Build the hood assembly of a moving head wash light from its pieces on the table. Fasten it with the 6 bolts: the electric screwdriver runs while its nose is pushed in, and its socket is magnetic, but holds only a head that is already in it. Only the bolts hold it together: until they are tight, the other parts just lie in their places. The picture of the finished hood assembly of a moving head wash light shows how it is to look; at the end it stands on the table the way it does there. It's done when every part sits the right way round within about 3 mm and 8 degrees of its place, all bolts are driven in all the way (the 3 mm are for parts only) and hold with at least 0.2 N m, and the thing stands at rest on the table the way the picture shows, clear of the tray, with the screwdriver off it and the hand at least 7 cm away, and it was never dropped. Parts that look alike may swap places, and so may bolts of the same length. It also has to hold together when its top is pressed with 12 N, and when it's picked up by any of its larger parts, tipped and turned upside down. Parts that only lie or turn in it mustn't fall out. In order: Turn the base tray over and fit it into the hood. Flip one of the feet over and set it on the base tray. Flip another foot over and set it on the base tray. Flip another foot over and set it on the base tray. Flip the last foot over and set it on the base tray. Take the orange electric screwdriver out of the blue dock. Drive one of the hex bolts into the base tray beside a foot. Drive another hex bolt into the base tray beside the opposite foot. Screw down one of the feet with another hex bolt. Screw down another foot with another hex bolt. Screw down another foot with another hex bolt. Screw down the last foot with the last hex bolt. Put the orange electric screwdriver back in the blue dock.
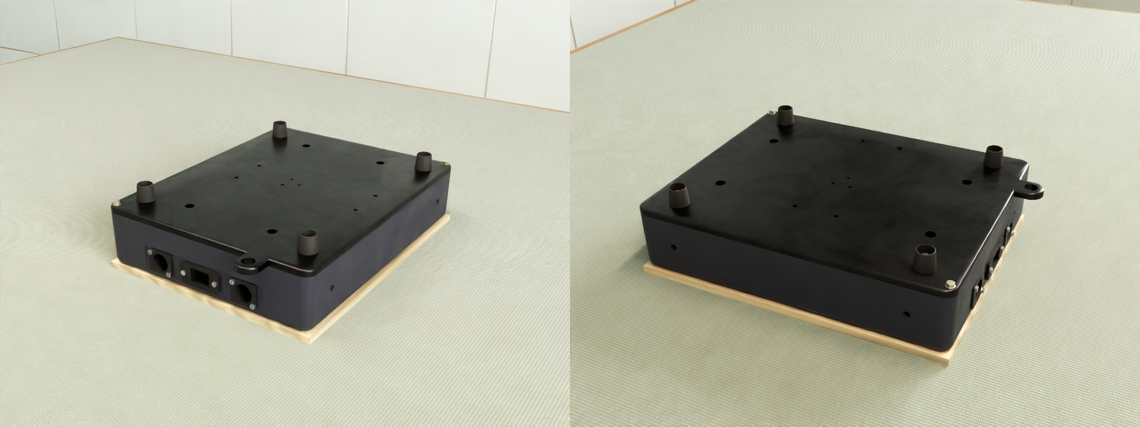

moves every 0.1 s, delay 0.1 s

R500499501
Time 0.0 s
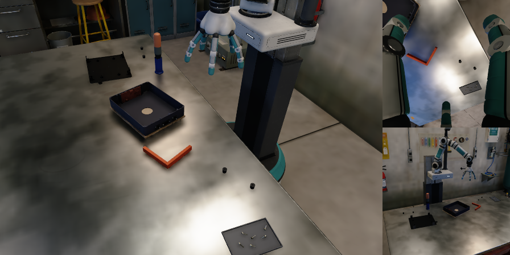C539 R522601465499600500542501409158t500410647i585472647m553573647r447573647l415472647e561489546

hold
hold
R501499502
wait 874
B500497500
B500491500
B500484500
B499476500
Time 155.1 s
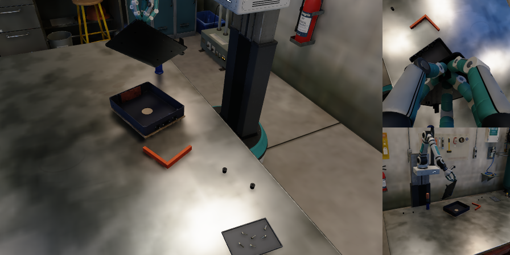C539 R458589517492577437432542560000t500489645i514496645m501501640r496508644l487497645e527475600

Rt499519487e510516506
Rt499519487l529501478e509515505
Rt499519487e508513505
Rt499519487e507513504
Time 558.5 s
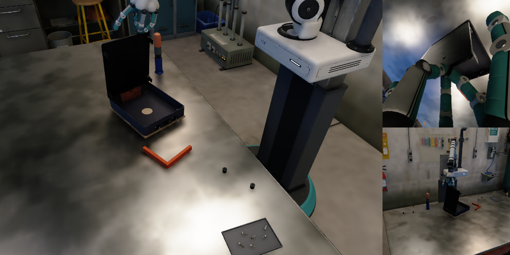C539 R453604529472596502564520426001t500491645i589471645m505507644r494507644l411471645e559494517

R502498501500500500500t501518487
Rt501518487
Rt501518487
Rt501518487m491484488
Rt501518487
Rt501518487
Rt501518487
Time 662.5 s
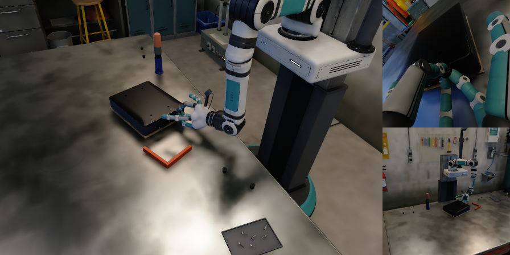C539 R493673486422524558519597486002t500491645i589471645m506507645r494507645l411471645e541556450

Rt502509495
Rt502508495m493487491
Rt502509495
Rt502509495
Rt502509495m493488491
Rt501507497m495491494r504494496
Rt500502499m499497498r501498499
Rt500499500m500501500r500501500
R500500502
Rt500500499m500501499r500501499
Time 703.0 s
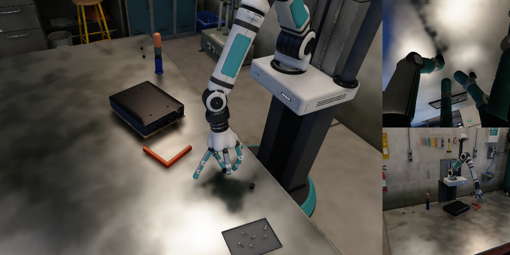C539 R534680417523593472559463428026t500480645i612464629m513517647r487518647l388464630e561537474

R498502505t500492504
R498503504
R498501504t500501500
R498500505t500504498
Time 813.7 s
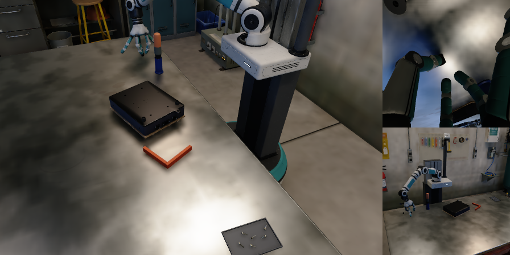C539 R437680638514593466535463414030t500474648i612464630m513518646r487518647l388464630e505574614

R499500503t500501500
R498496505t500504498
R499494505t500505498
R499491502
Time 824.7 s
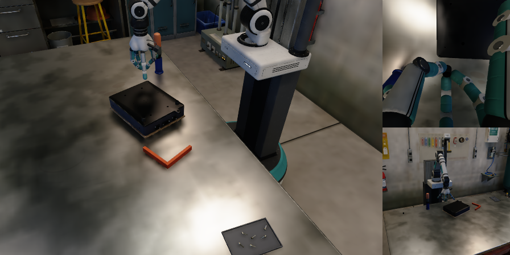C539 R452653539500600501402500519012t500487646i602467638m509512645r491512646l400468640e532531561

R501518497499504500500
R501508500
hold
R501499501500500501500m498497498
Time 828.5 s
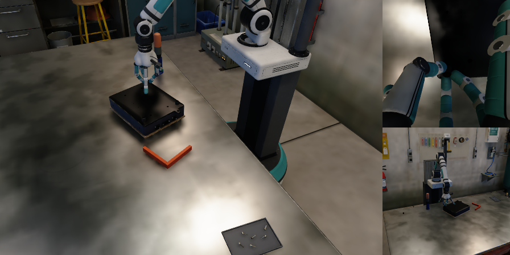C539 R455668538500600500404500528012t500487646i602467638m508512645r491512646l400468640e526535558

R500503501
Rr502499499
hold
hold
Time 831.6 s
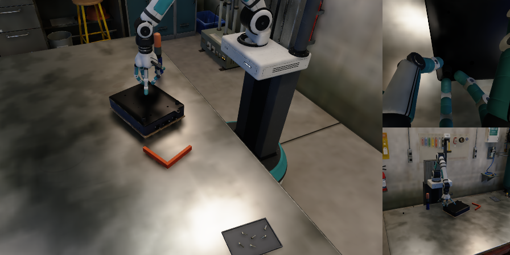C539 R455669539500600500404500528027t500479647i612464629m513518647r487518647l388464630e526535558

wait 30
R500496501
R500492500
R500485501
R501478502
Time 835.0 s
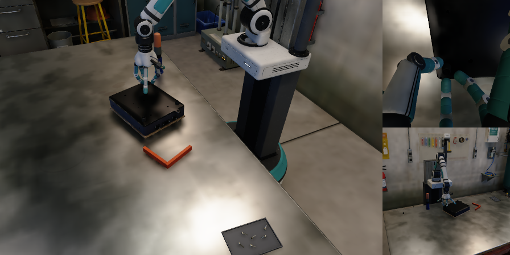C539 R455666538499600500404499528027t500479647i612464629m513518647r487518647l388464630e527534559

R501478502
R501484501
R500488502
R500487504500501500500
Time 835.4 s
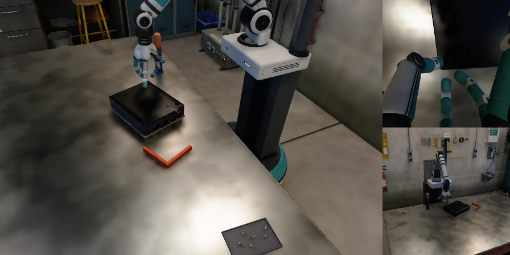C539 R455659539499600500404499528027t500479647i612464629m513518647r487518647l388464630e531531560

R500479508500503500500
R500468512500505500500
R498458517500506500500
R497455520500507499500
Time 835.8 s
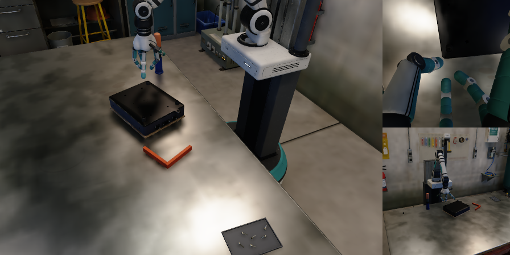C539 R455649542499600500405499533027t500479647i612464629m513518647r487517647l388464630e535528562

R496458527500507499500t500499500
R495463535500508500500
R495473542500508500500
R495484546500508500500
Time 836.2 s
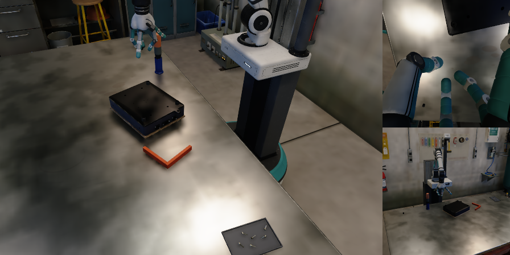C539 R453632555499600500410499543028t500478647i612464629m513518647r487517647l388464630e543524567

R494492548501508500500
R494497550501507500500
R493498551500507500500
R493498551500507500500
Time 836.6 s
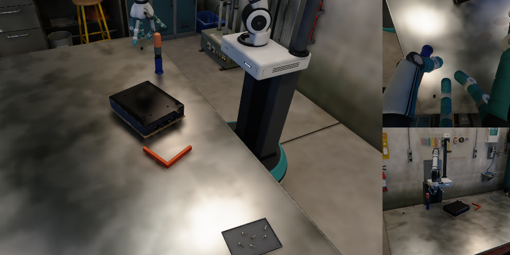C539 R450629576500600500415500553028t500478647i612464629m513518647r487517647l388464630e543524573

R494499551501507500500
R494501551501507500500
R494501551501507500500
R494501551500507500500
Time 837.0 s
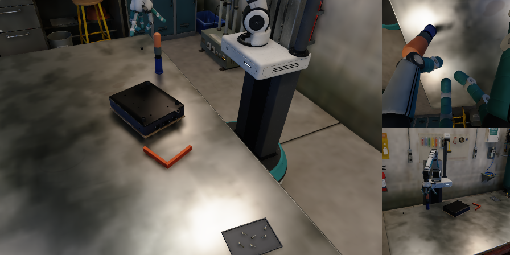C539 R446629597500600500421500562028t500478647i612464629m513518647r487517647l388464630e539526579

R494499550500507500500
R494498550501507500500
R494498551501506500500
R495499551501507500500
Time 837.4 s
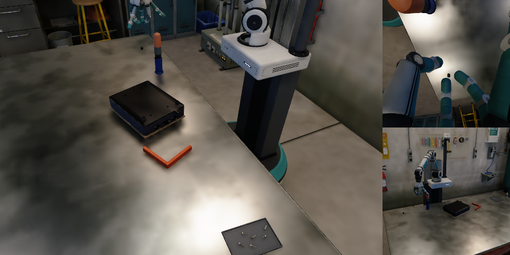C539 R443629619501600500428500569028t500478647i612464629m513518647r487517647l388464630e534530587

R494500550501507501500
R493500550501507501500
R493504549500507500500
R493510548500508500500
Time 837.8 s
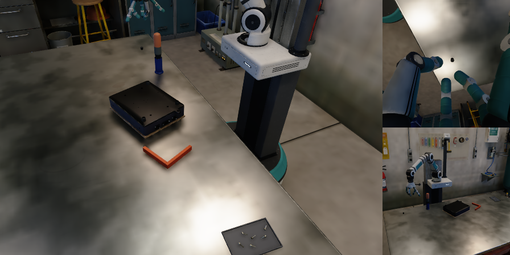C539 R440629641500600500435500576028t500478647i612464629m513518647r487517647l388464630e528536596

R493520543501508500500
R494529537501508501500
R496537528501508501500
R498542520501508501500
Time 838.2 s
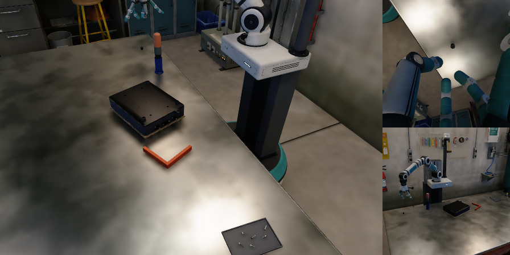C539 R437642660501600500446500584028t500478647i612464629m513518647r487517647l388464630e519549608

R498546514501507500500
R499547512500507500500
R499545512500507501500
R501541510501506501500
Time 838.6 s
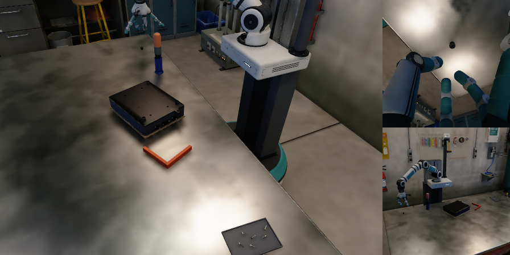C539 R436662666501600500455501589028t500478647i612464629m513518647r487517647l388464630e514560614

R501531507501504501500
R501520504500502501500
R500510502500501500500
R501503500500501500500
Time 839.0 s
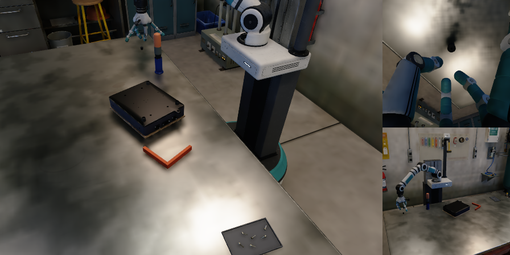C539 R435672668500600500459500591028t500478647i612464629m513518647r487517647l388464630e511565617

hold
hold
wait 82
R501499500501500500500
R500500499503499501500
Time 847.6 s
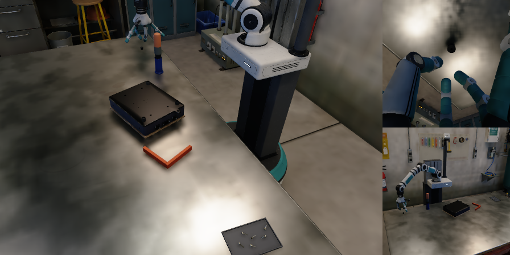C539 R435672668500600500460500592028t500478647i612464629m513518647r487517647l388464630e511565616

R499501498505497502500
R497502496508495503500
R496504495512493505500
R495506494515490507500
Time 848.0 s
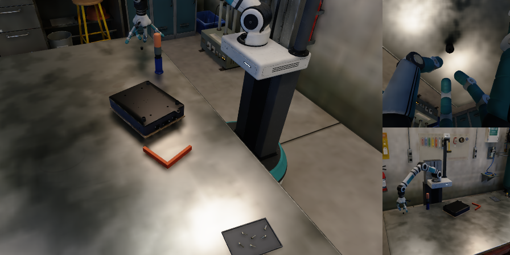C539 R434674667497600509455490589028t500478647i612464629m513518647r487517647l388464630e512561613

R494506494515488509500
R494506495512489509500
R496505496509491508500
R497502497506493505500
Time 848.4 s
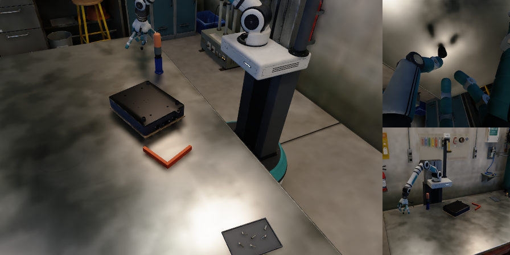C539 R431676666484595525445470578028t500478647i612464629m513518647r487517647l388464630e513557609

R499501498504496503500
R501500499502498502500
hold
hold
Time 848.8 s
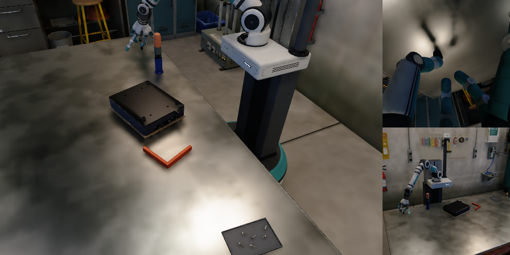C539 R430678665477593530442462572028t500478647i612464629m513518647r487517647l388464630e513555608

R501498500
hold
R501499500
R501502500
R501504500
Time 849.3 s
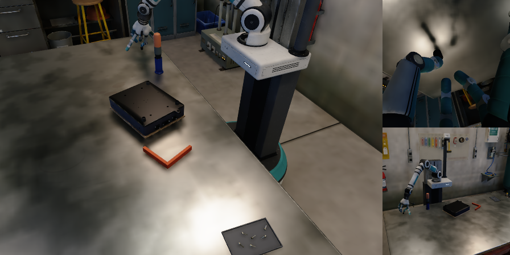C539 R430678665476593530442462572028t500478647i612464629m513518647r487517647l388464630e513555608

R501503499
R501502499
R501501499
R501501500
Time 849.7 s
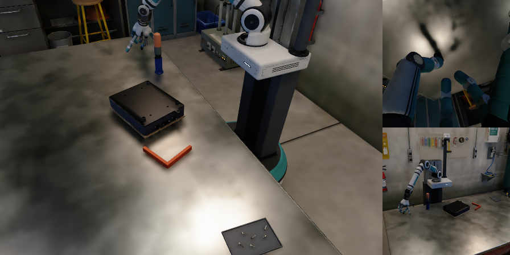C539 R430679665476593530442462572027t500478647i612464629m513518647r487517647l388464630e513556608

hold
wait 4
R501500499
R502500498
R503500497t500498501
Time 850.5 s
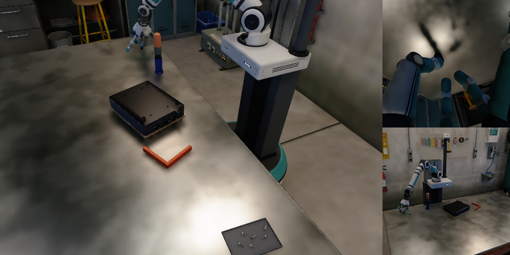C539 R430680665476593529442462572027t500479646i612464629m513518647r487517647l388464630e513556608

R504500496
R505500495
R505501495t500497501
R504501496
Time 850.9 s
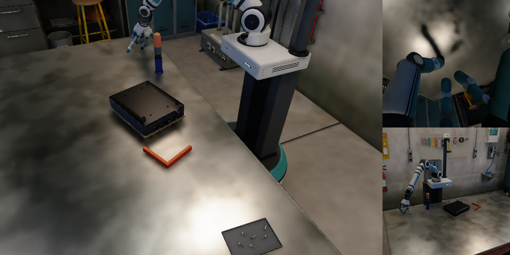C539 R431680663476593530442462572027t500478646i612464629m513518647r487517647l388464630e513555607

R503501497t500497501
R503500497t500499501
R504500496t500501500
R504498496
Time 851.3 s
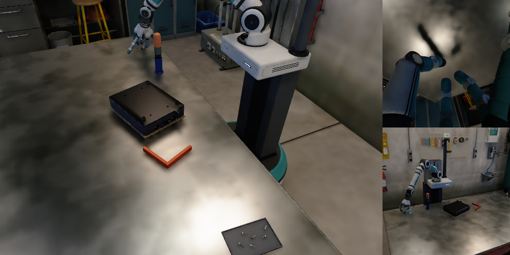C539 R432681662476593530442462572028t500476647i612464629m513518647r487517647l388464630e513554607

R505496495
R505493496
R503490499
R499486505
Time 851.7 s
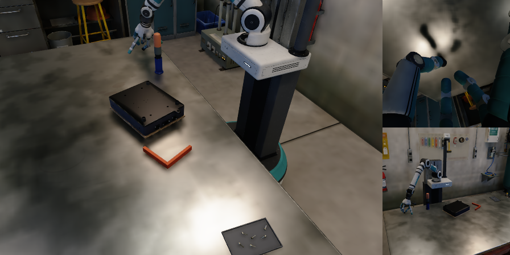C539 R434679660476593530442462572028t500477647i612464629m513518647r487517647l388464630e514553606

R496481511
R495480514
R497483513
R499488509
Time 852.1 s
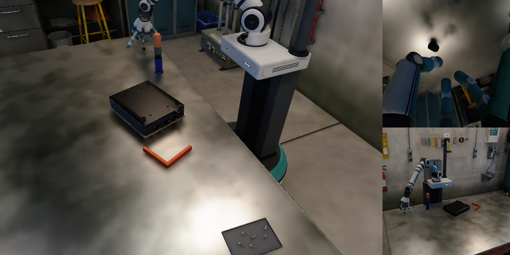C539 R431672665476593530442462572028t500477647i612464629m513518647r487517647l388464630e516551607

hold
hold
R501499499
hold
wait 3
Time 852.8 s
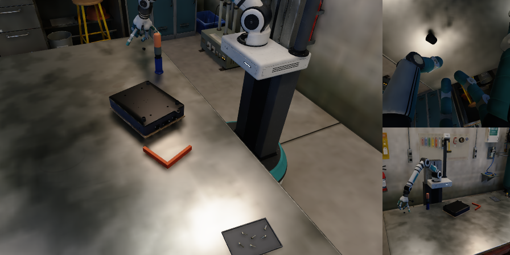C539 R431670667476593530442462572028t500477647i612464629m513518647r487517647l388464630e517551607

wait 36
R501499499
R502502498
R503505496500499500500
R505511494500497500500
R505514492500497500500
R505512493500498500500
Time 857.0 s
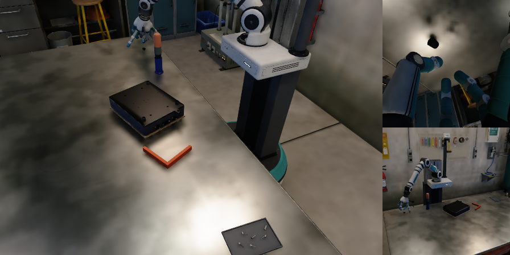C539 R432673665476593529440462571028t500477647i612464629m513518647r487517647l388464630e516551607

R503507495500498500500
hold
R501500499
hold
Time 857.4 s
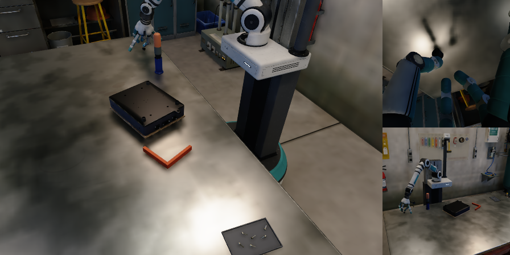C539 R433677663476593528438463569028t500477647i612464629m513518647r487517647l388464630e515552607

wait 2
R501499500
R501501500
R501503500500500501500
R501503500
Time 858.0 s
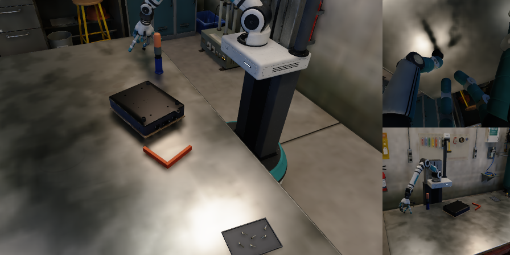C539 R433678663475593528438463569028t500477647i612464629m513518647r487517647l388464630e515553607

R501502500
R501502499
R501501499
hold
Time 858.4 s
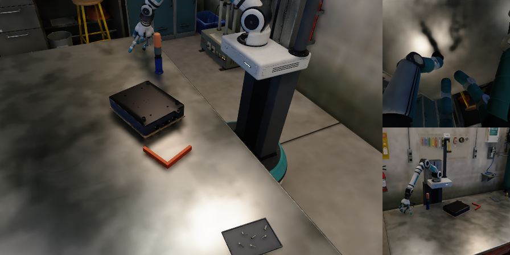C539 R433679663475593528438462569027t500479646i612464629m513518647r487517647l388464630e515554608

R501500500t500499500
hold
hold
Rt500498501
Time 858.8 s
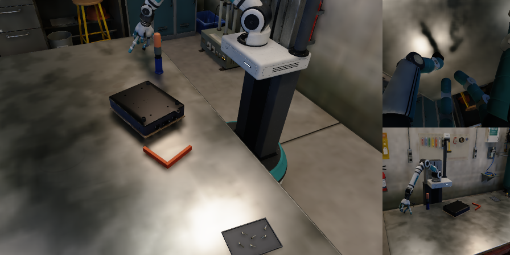C539 R433679663475593528438462569027t500479646i612464629m513518647r487517647l388464630e515554608

R502499499
R503500498
R504500496
R504499495t500497502
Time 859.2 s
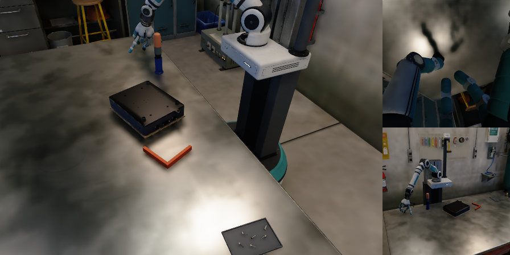C539 R433680663475593528438462569026t500480646i612464629m513518647r487517647l388464630e515553608

R504499496t500496502
R504500496
R504501496t500495502
R504501496
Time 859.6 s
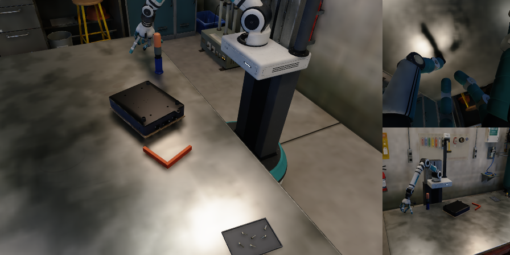C539 R434679661475593528438462569027t500479646i612464629m513518647r487517647l388464630e515552607

R504501497
R504500497
R504499496
R504497495t500501500
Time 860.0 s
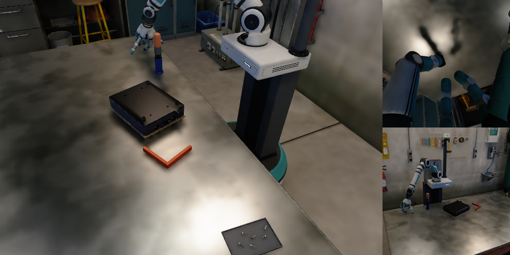C539 R436680660475593528438462569029t500475648i612464629m513518647r487517647l388464630e516552607

R504494496t500502499
R503490498t500503499
R501486504
R497482512
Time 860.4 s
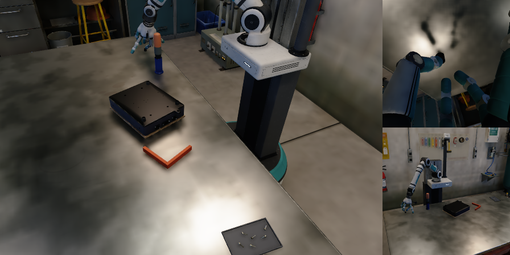C539 R437678659475593528438462569028t500477647i612464629m513518647r487517647l388464630e517550605

R494480516
R495483513
R497488507
hold
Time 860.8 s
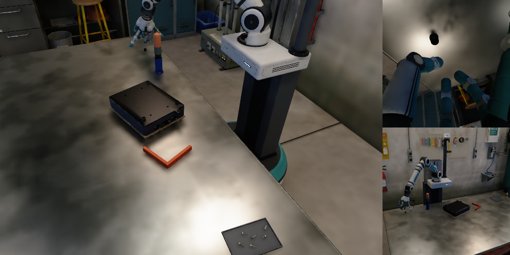C539 R434670665475593528438462569027t500478647i612464629m513518647r487517647l388464630e519548607

hold
R501499500
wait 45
R501499499499501499500
R501501497497503498500
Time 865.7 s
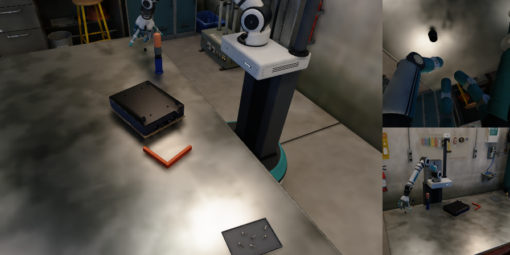C539 R434670665475593528438462569027t500478647i612464629m513518647r487517647l388464630e519548607

R502505495494507495500
R504509492489512493500
R505512489485515491500
R506513489483516489500
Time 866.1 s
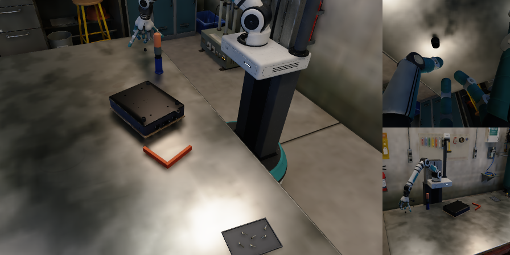C539 R435673663484596522444473578027t500478647i612464629m513518647r487517647l388464630e516552608

R505515490485513491500
R503519493489509494500
R503519496494505497500
R502515499
